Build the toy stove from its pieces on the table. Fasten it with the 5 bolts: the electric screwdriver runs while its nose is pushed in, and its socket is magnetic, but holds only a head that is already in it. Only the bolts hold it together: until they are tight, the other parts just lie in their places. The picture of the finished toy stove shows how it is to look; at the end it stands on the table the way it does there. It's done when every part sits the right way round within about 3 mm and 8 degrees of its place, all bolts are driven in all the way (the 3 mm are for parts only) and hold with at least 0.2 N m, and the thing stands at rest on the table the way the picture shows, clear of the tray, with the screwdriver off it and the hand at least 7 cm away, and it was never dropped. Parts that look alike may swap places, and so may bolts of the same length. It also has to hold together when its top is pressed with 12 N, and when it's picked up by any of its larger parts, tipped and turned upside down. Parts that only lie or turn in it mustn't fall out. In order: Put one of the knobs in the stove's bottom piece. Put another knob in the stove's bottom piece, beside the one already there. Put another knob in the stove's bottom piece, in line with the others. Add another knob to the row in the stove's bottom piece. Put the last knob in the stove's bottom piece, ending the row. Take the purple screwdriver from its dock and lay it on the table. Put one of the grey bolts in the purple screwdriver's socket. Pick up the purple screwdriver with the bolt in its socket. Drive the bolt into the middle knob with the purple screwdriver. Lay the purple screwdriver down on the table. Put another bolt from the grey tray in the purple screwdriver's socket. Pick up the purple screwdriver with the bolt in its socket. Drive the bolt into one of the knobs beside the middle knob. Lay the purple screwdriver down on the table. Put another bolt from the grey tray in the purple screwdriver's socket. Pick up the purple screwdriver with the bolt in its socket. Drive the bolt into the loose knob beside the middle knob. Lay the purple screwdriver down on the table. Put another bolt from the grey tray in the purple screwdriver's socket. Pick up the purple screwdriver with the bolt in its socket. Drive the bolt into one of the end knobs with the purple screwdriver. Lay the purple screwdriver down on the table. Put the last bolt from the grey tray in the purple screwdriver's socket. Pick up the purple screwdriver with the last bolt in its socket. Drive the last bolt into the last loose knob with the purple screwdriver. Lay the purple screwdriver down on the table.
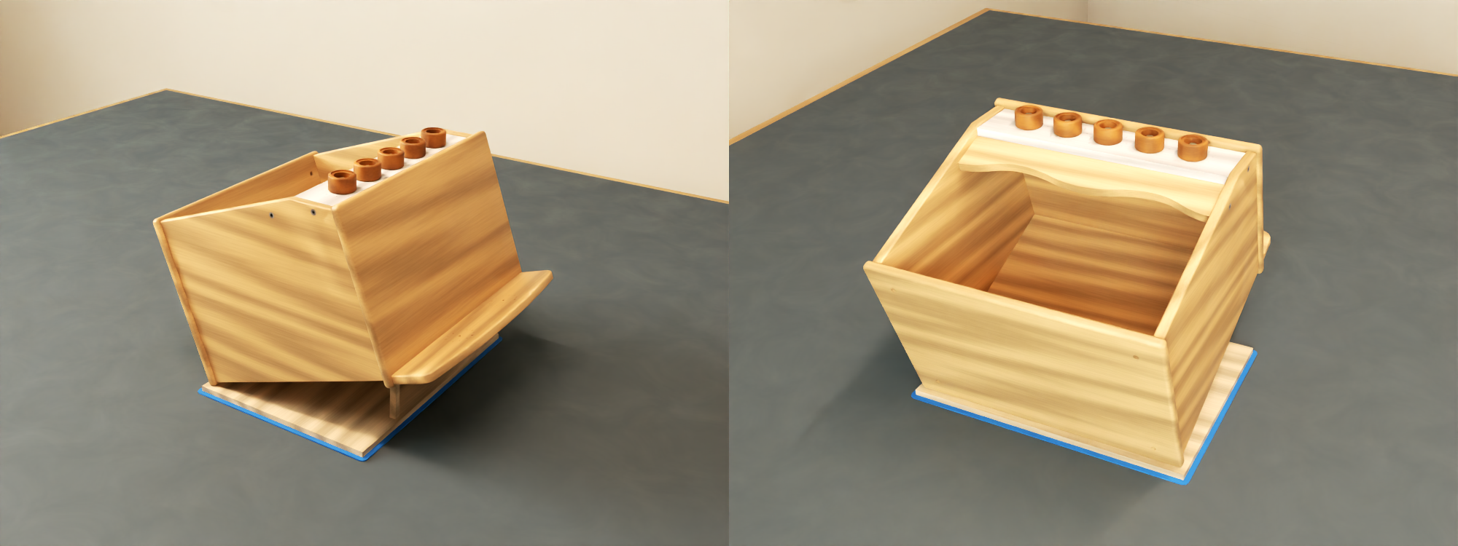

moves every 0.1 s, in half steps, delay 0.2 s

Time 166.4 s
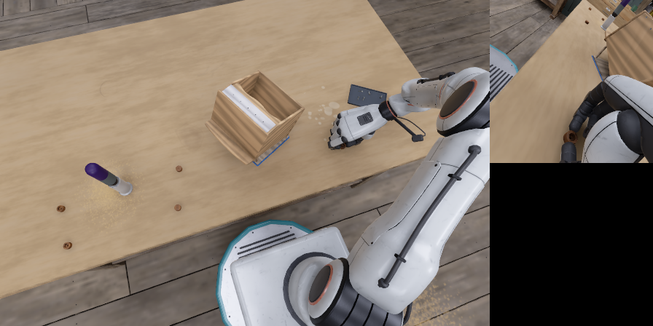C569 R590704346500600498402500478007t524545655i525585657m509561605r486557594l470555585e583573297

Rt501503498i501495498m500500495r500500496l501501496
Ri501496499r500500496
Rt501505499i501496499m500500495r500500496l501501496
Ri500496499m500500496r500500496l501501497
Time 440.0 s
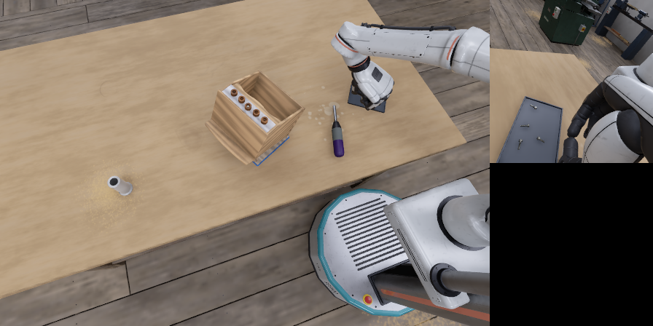C569 R612690391513598512585495448000t525554651i527573652m509561600r486557591l470556581e631587325

R507518507t499497504m500502505r500500503l500500502
R507518504
Rm500500503r500500502l500499502
hold
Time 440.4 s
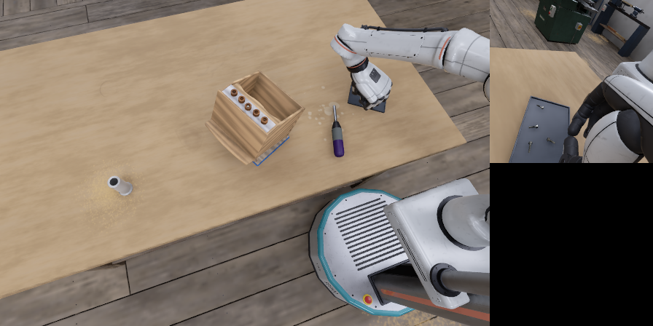C569 R614695394514598513584495446000t525553654i526580656m509562603r486557592l470556582e630590328

R501498498
hold
hold
hold
hold
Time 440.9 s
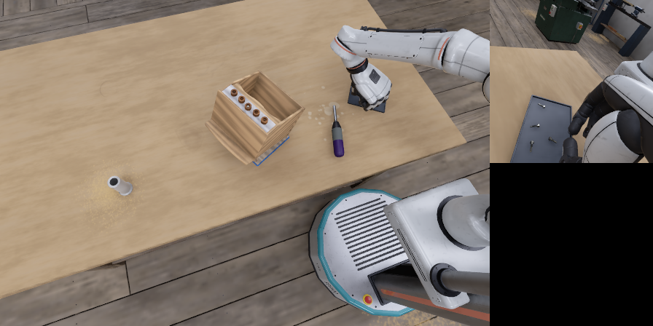C569 R614696394514598513584495446000t524552655i526581657m509562605r486557594l470555584e630591329

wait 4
R502500501
R507512507500496500500
R514524511500494500500
R515526510500494500500
R509520508500494500500
R505514503
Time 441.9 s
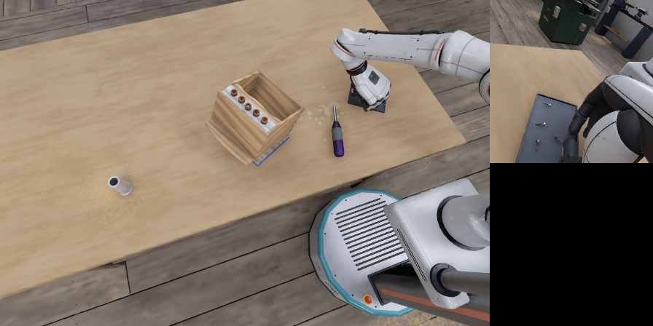C569 R615700396514598513585495448000t524552655i526581657m509562605r486557594l470555584e630592330

R502512501
R501508498
R501504498
R503502499
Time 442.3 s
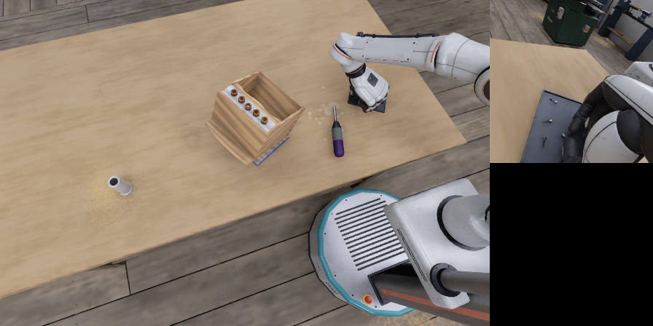C569 R616703397514598513586495450000t524552655i526581657m509562605r486557594l470555584e629594331

hold
R503502499
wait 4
Rt500499501
hold
hold
hold
R503504499t500499502
Rt500500501i500498500
R504504498t500504501i500495500
Ri501495500
Ri501495500
Rt500503501
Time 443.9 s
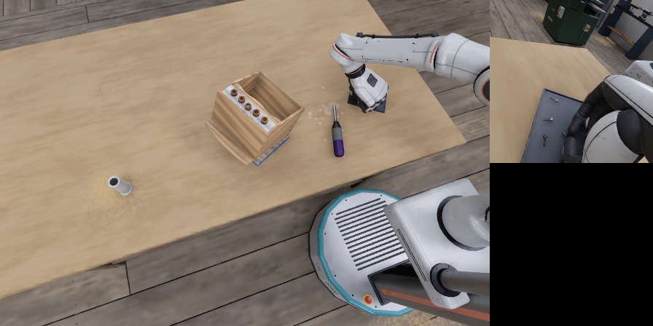C569 R616703397513598514586495450000t524554654i526579657m509562605r486557594l470555584e629594331

Ri500497500
Rt500501499i500497498
R504504500491500506500t500504498i501494497m500500496r500501497l501501497
R505504503481500512500t501506497i502491496m500500495r500500496l501501496
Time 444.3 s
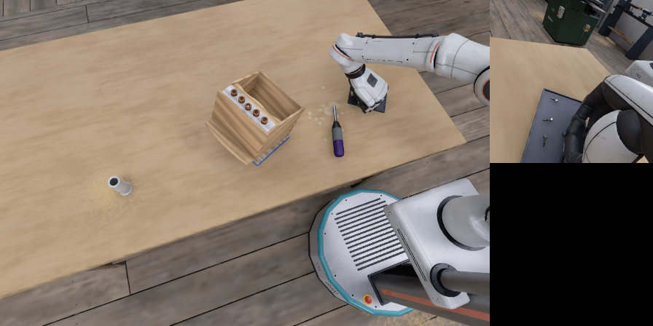C569 R616703397513598514586495450000t525558654i527576657m509562605r486557594l470555584e629594331

R505502503481500512500m500500495r500500496
R503502502484500511500m500500495r500500496l501501496
R504500500489500507500m500500496r500500496
R503496499t500504498i499497498m500500496r499500496l500501497
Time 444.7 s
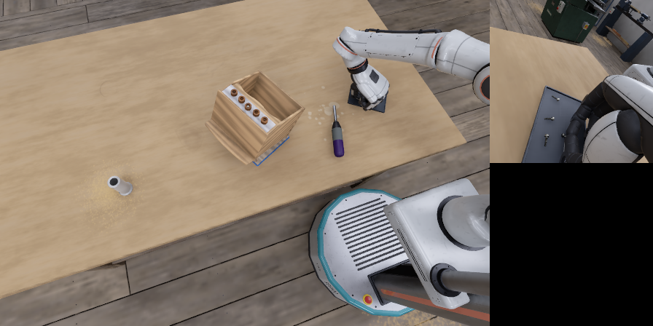C569 R616704397507600504587496450000t525557654i528574656m509562600r486557590l470556581e631595334

R503490499t500503499i499498499m500501497r499501497l500501497
R503484499t501503498m500501499r499502498l500500499
R503478499m500500501r500502500
R502476497l500499501
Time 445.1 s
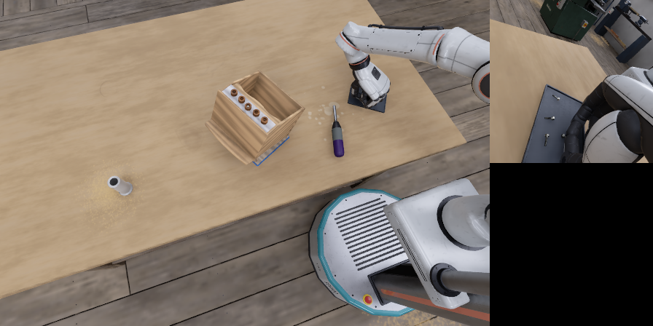C569 R616703397504600499587496450000t524557654i527573656m509562595r486557585l470558577e632596335

R502484497
R501492498m500500501r500500501
Rl501500501
hold
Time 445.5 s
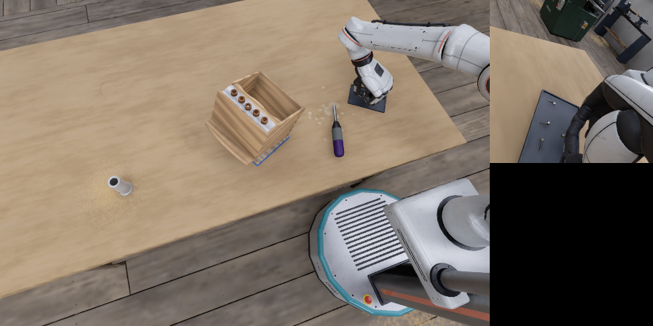C569 R616699397504600499587496450000t524557654i527573656m509562595r486559585l469557577e633594334

hold
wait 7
R500494500497494501500
R496488500495486504500
R490486501493472507500
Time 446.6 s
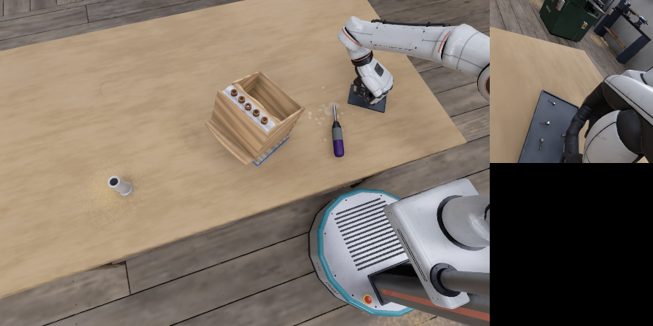C569 R616698397504600499587496450000t524557654i527573656m509562596r486559586l470557578e633594334

R489490503490460508500
R486494503489450510500
R483494504487444513500t501504498
R483494504487442513500
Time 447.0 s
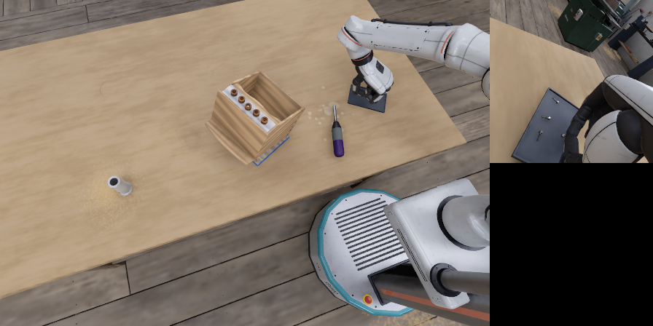C569 R614696397501600493595497469000t524557654i527573656m509562596r486559586l470557578e632592332

R483496504487442513500
R483498504487442513500
R482498505487442513500
R482498503487442513500
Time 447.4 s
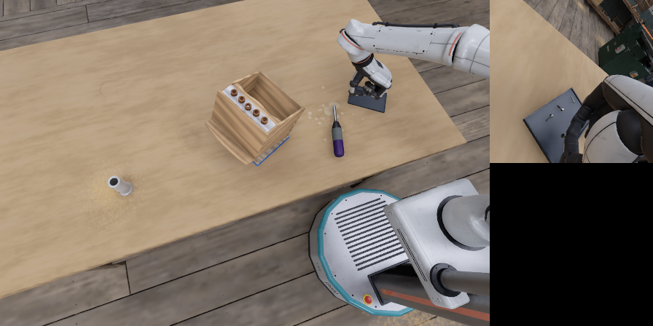C569 R610696398497598482599506512000t524557654i527573656m509562596r486559586l470557578e633587327

R482498503487442513500
R482500503486442515500
R482500503486444515500
R482498503486444515500
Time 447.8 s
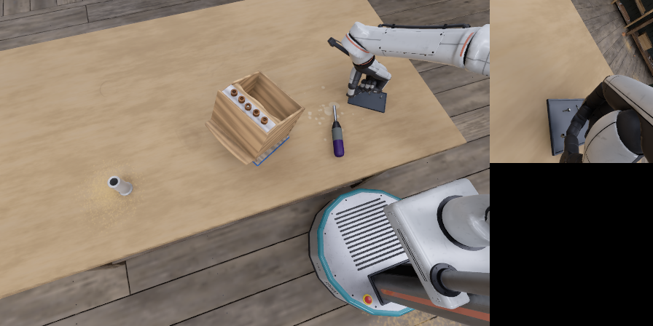C569 R606696398499595469583518552000t524557654i527573656m509562596r486559586l470557578e635583323

R483498501488442516500
R483500501488442516500
R483500501488442516500
R482500503486444515500
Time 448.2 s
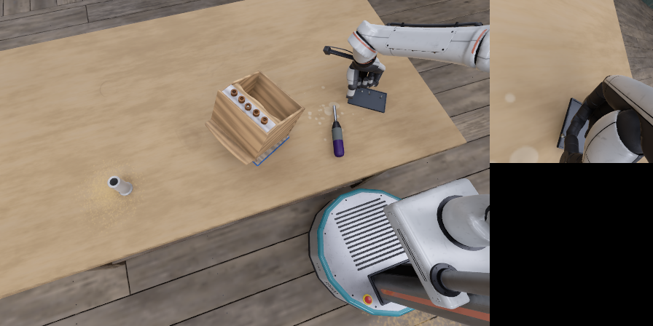C569 R602696398506591458551533579000t524557654i527573656m509562596r486559586l470557578e637580321

R481500500486444515500
R481502500488444516500
R481502500488444516500
R481502500486446515500
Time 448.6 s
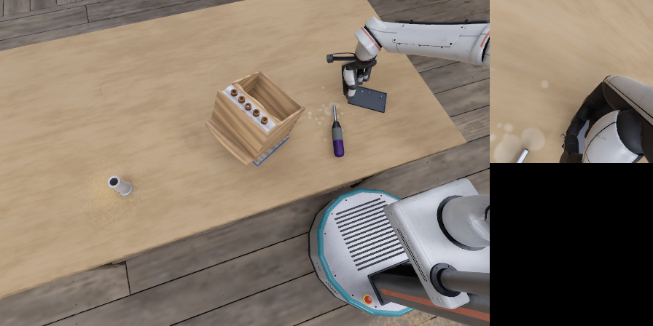C569 R598697398518586453509546588000t524557654i527573656m509562596r486559586l470557578e639579321

R482502498486446515500
R481502497485446516500
R482504495485446516500
R482504495483446515500
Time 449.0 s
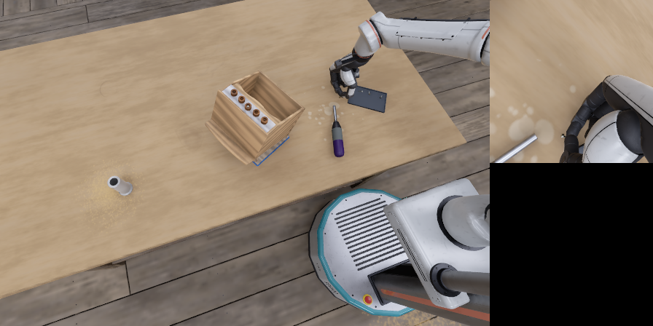C569 R594697398530584454468554577000t524557654i527573656m509562596r486559586l470557578e640581324

R482502495483444515500
R481504493483444515500
R480506490483444515500
R480506490484448514500
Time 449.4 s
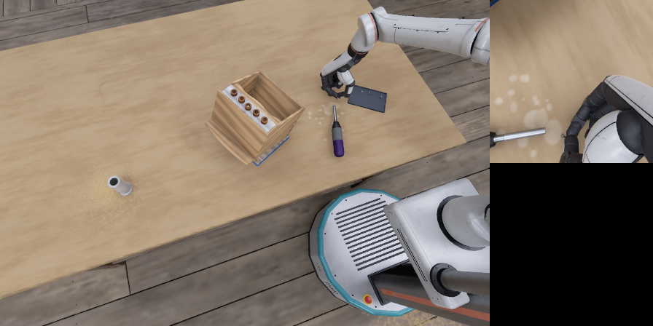C569 R590698398541582460434557549000t524557654i527573656m509562596r486559586l470557578e638585328

R483504489487456513500
R487504487489468510500
R491506485492482505500
R496504488496492502500
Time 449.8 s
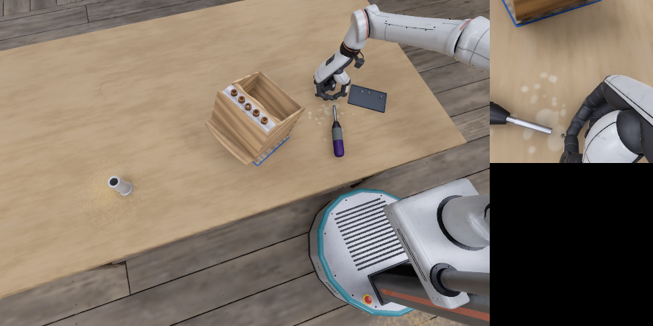C569 R586700397548582469416553512000t524557654i527573656m509562596r486559586l470557578e636591333

hold
hold
hold
hold
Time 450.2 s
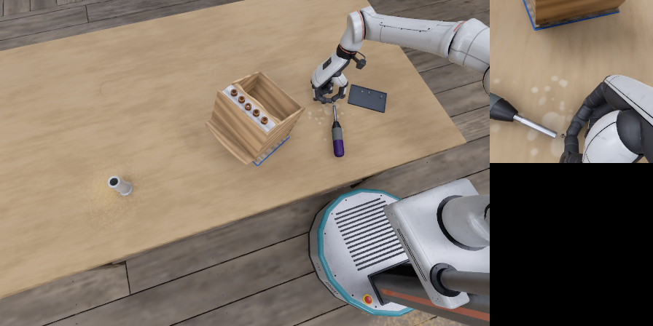C569 R584701395549582471414552503000t524557654i527573656m509562596r486559586l470557578e635593334

Rt500504498
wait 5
R505500496
R507500493
R507498493
